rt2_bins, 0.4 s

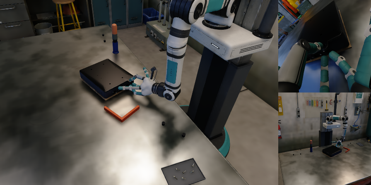R 501 -69 59, 48 -85 -24, -11 21 -97, 21, tips 0 -19 147, 112 -36 129, 11 15 146, -11 15 147, -112 -36 130. Base. Camera 869 767 773, -34 -68 -65, -91 42 2

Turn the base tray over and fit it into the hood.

0 132 136 138 128 128 128 221 128 128 128 128 128 128 128 128 128 128 128 128 128 128 128 128 128 128
